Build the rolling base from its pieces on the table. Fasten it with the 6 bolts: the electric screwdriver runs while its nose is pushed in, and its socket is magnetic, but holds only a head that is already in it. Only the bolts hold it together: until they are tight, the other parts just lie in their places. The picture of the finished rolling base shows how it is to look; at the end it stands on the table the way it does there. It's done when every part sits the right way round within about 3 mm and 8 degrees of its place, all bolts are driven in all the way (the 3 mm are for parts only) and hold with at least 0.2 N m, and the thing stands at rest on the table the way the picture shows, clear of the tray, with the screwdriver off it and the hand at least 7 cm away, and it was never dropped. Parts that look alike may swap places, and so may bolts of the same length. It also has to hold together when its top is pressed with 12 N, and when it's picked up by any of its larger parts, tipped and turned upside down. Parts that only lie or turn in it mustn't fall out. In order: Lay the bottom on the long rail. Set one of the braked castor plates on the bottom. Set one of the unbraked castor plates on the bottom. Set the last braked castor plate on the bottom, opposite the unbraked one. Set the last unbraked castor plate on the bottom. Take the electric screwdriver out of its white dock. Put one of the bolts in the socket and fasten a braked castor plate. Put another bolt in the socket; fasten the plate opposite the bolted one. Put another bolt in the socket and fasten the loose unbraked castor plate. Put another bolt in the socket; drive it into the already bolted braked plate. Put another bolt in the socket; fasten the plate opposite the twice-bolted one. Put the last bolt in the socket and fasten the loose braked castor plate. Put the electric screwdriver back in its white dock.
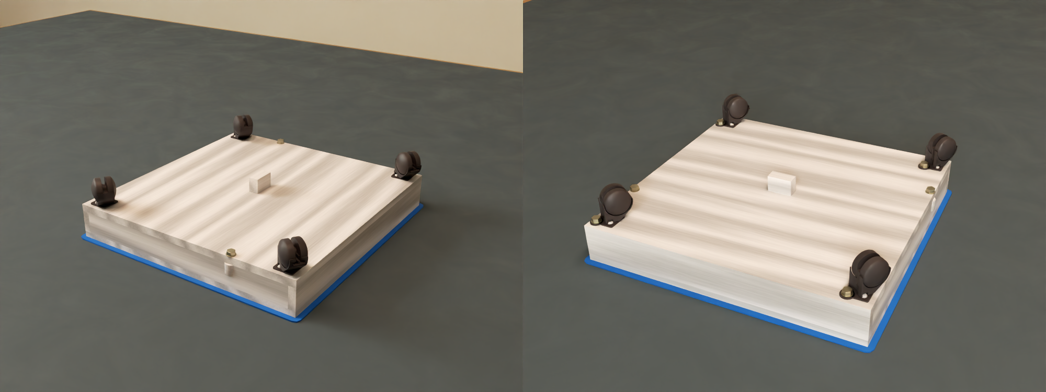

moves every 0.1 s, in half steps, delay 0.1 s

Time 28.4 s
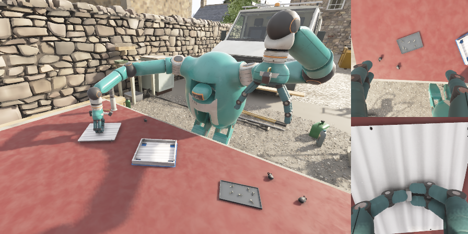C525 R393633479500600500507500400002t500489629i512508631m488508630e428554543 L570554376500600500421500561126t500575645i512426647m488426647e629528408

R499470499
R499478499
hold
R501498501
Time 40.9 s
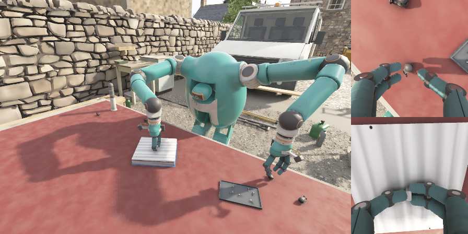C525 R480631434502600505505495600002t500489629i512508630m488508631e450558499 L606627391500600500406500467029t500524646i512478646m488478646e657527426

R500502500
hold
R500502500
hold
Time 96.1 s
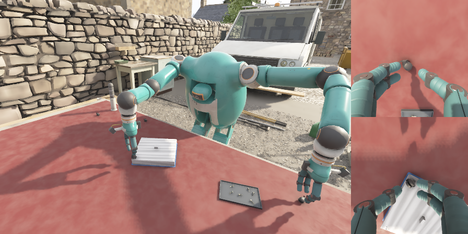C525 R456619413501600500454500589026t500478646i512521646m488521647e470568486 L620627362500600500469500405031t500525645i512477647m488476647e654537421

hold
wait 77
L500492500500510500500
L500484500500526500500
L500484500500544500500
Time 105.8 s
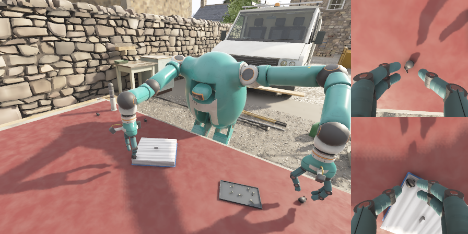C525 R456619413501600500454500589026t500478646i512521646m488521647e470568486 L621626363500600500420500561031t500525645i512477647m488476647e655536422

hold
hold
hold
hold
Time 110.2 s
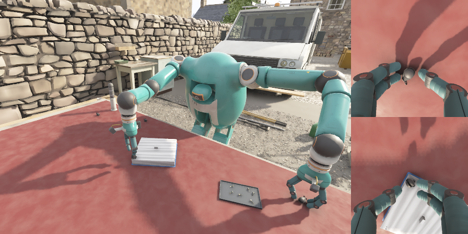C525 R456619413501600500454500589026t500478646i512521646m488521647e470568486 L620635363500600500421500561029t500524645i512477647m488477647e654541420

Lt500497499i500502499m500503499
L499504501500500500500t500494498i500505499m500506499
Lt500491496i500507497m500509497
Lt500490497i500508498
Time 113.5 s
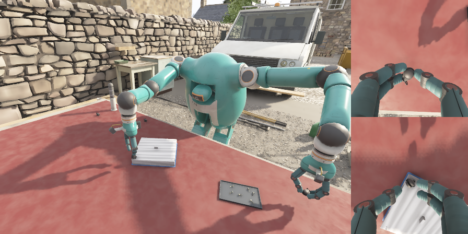C525 R456619413501600500454500589026t500478646i512521646m488521647e469570486 L620625363500600500421500561013t500516644i512487645m488483646e655536422

hold
Li500503499m500509497
hold
hold
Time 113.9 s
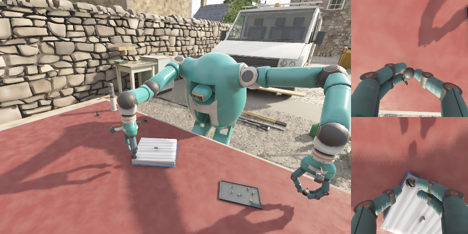C525 R456619413501600500454500589026t500478646i512521646m488521647e469570486 L620625363500600500421500561013t500516644i512487645m488483646e655536422

hold
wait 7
R501500501 L497500500
R508498503499498496500 L491500506
R518494505497494494500 L481498512501502504500
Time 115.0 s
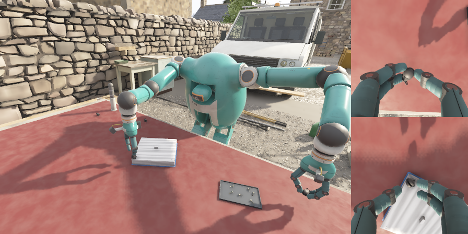C525 R457619413502600500454501589026t500478646i512521646m488521647e469570486 L620625364500600500421500561013t500516644i512487645m488483646e655537422

R535488511495492489500 L464494523503502509500
R553484515493488481500 L448492536504502513500
R569482520492484474500 L433490548504504516500
R582478521489482472500 L423490555504504518500
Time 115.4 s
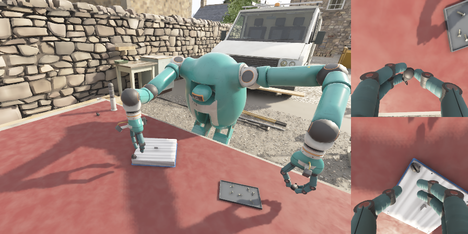C525 R468615416515599496447512584026t500478646i512521646m488521647e467578490 L609623371491600503422492562013t500516644i512487645m488483646e655534423

R589476523488482470500 L416490557505504520500
R589476523488480470500e500540523 L414488558505506520500
R589476523485480470500e485526525 L416488557505506520500
R587476524485482470500t500501500m500499500e483522528 L416490557505504520500t500493498
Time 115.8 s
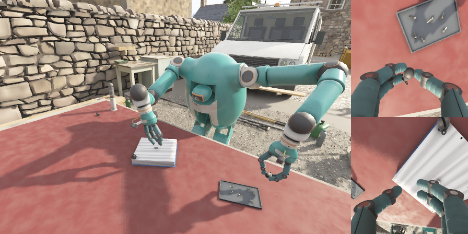C525 R490609422539591488440535572026t500478646i512521646m488521647e466587495 L588621385476597507428477565013t500516644i512487645m488483646e655533423

R592474523482482470500e485522528 L414490558505504523500
R594476523482482470500e495530524 L416490559505504523500
R592478523482484470500 L414488558504504521500i500503499
R585484518482486473500 L416488557504504521500
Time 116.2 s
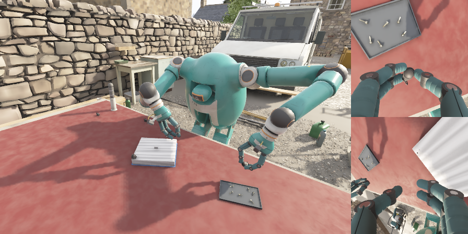C525 R508604426557581484441554560025t500479646i512521646m488520647e466593500 L571619396463592510433466566013t500516645i512487645m488483646e654536422

R570496513486488480500 L414488558504504521500
R552510505492494489500 L416488557505504520500t500492497
R533516499 L414488558504504521500
R518516496 L414490558502504520500e475546477
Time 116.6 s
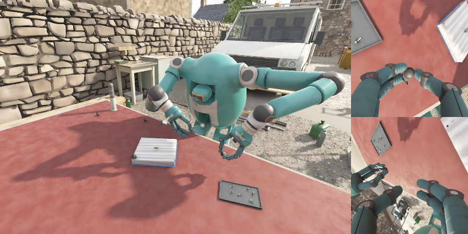C525 R521606428565573481443564552025t500479646i512521646m488520647e471600502 L550616411448584515443453567013t500516645i512487645m488483646e651545418

L416490557502504520500
L418490554502504520500
L431492547503504517500
L444492537503502514500
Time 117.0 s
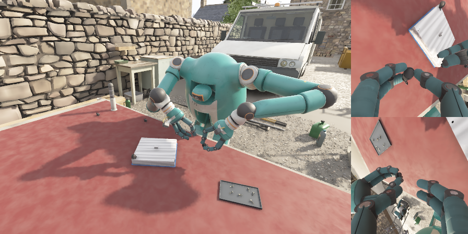C525 R521606427565573481444564553025t500479646i512521646m488520647e471600502 L535614421439577517450446568013t500516645i512487645m488483646e644556413

L461496526501502510500
L477498517501502507500
L490498507
hold
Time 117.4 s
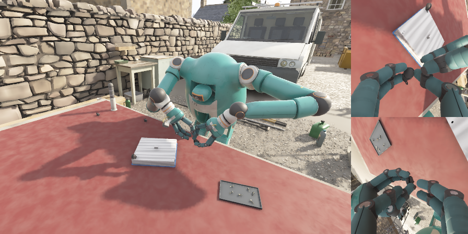C525 R521606427565573481444564553025t500479646i512521646m488520647e471600502 L529613425435574519454442567013t500516645i512487645m488483646e641561412

hold
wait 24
R500502500500498500500
R503506497499496501500
R509512494499496501500
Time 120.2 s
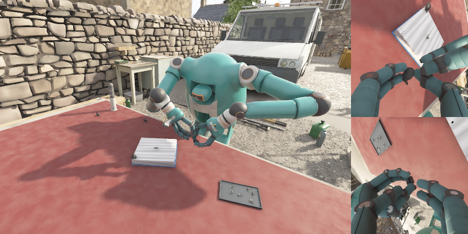C525 R521607427565574482443564552025t500479646i512521646m488520647e471600502 L529613425435574519454442567013t500516645i512487645m488483646e641561412

R513516493499496501500
R514516495
R513516496 Lm500509498
R513516496
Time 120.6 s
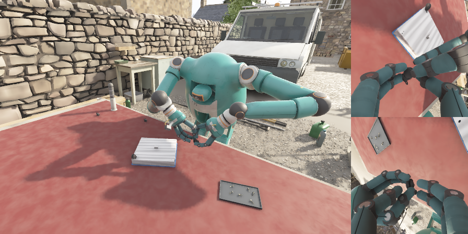C525 R524610426565574483441563550025t500479646i512521646m488520647e473600501 L529613425435574519454442568013t500515645i512487645m488483646e641561412

R513514496
R511512497 Lm500509497
R507508499
hold
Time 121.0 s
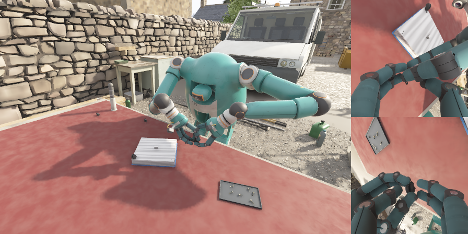C525 R526613425565574483441564550025t500479646i512521646m488520647e475601501 L529613425435574519454442567013t500515645i512487645m488483647e641561412

hold
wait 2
Rt500506500i500496501m500494500
hold
Ri500495500m500494500
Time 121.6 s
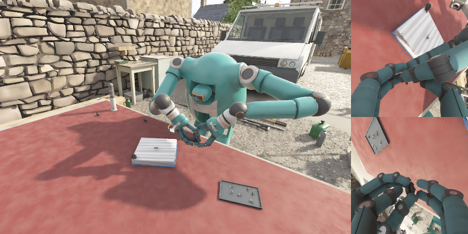C525 R526613425565574482441564550018t500482646i512519647m488517647e475601501 L529613425435574519454442567013t500515645i512487645m488483647e641561412

Rt500506500i500494500m500494500
Rt500506500i500494500m500494500
Rt500501500i500494500m500499500
Ri500494499m500499499
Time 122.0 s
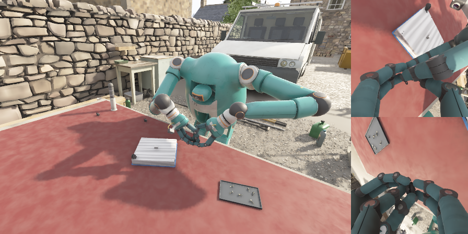C525 R526613425565574482441564550012t500485647i512513648m488515648e475601501 L529613425435574519454442568013t500515645i512487645m488483647e641561412

Rt500505498i500497499m500494498
Rt500510496i500496498m500492497
Rt500512496i500495498m500491497
Ri500495497
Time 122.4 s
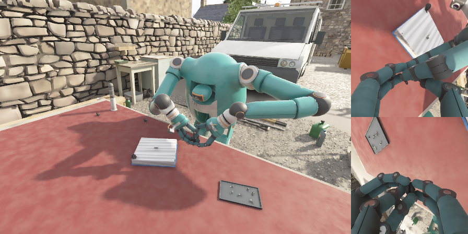C525 R526613425565574482441564550010t500486646i512513647m488514647e475601501 L529613425435574519454442567013t500515645i512487645m488484647e641561412

Rt500510496i500494497 Lt500495498i500502499m500506498
Lt500499500i500501500m500502500
Ri500494498 Lt500501500i500499500m500499500
Lt500502500i500497500m500498500
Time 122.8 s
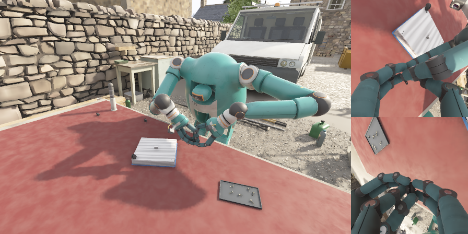C525 R526613425565574482441564550009t500486646i512513647m488514647e475601501 L529613425435574519454442568015t500517645i512487645m488482647e641561412

Lt500503500i500496500m500497500
Lt500504500i500495500m500495500
Rm500491497 Lt500505500i500494501
Li500494501
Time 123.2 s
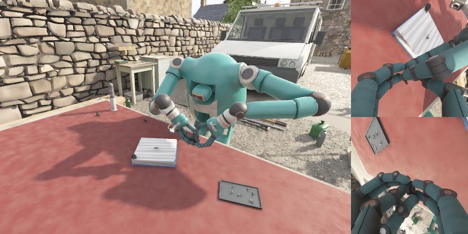C525 R526613425565574482441564550009t500487646i512513647m488514647e475601501 L529613425435574519454442567023t500521645i512482645m488478647e641561412

Lt500503500
hold
L503500500
L507494499
L513484496
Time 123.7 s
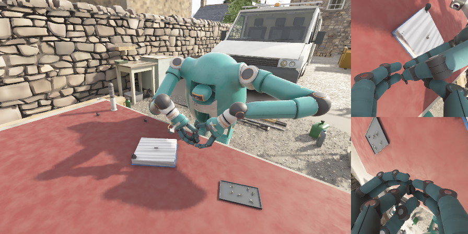C525 R526613425565574482441564550009t500487646i512513647m488514647e475601501 L529613425435574519454442567029t500523645i512478646m488477647e642560412

L523474495
L528468492
L524472493
L516482496
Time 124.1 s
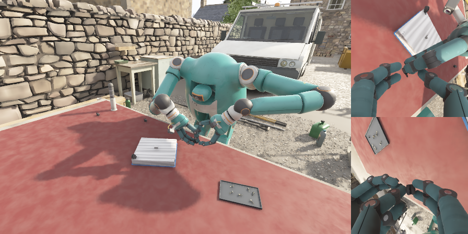C525 R526613425565574482441564550009t500487646i512513647m488514647e475601501 L534606423435574519454442568029t500523645i512478646m488477647e646552414

L509492497500500500500
hold
hold
hold
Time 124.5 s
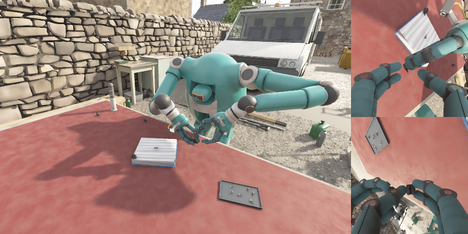C525 R526613425565574482441564550009t500487646i512513647m488514647e475601501 L536605423435574519454442568029t500524645i512478646m488477647e648550415

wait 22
Rt500509497
hold
hold
hold
hold
